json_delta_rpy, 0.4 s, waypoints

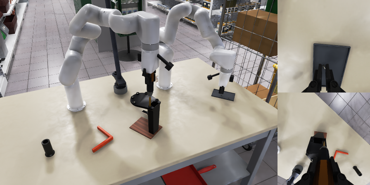R 496 19 366, 0 0 -100, 62 -78 0, 30. L 340 628 50, 0 0 -100, -73 68 0, 9. Camera 1282 -328 856, -78 29 -55, 36 93 -3

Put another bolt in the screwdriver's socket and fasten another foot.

{"right": {"position": {"x": 1.3, "y": -0.8, "z": 4.4}, "rotation": {"roll": 0.0, "pitch": 0.2, "yaw": -0.1}, "grip": 0.23}, "left": {"position": {"x": 11.3, "y": 20.0, "z": -10.0}, "rotation": {"roll": 0.0, "pitch": 0.0, "yaw": 16.5}}}
